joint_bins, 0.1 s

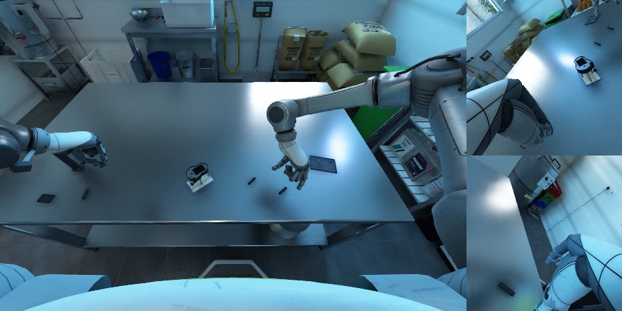R joints 84 48 -107 92 -64 90 7, 453 -196 119, -18 17 -97, -77 -64 3, 64, tips 9 -5 134, 16 104 135, 6 47 80, -11 44 71. L joints 95 112 -121 135 87 -23 -4, 452 425 203, 0 0 -100, -77 64 0, 0, tips 18 -47 132, 18 -54 135, 7 -49 67, -11 -47 60. Torso joints 728. Base. Head 0 52. Camera 130 2 659, 61 0 -79, 0 -100 0

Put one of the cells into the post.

127 127 128 127 127 127 128 139 128 128 128 128 127 128 128 128 128 128 128 128 128 128 128 128 128 128 128 0 128 128 128 128 128 128 128 128 128 128 128 128 128 128 128 128 128 128
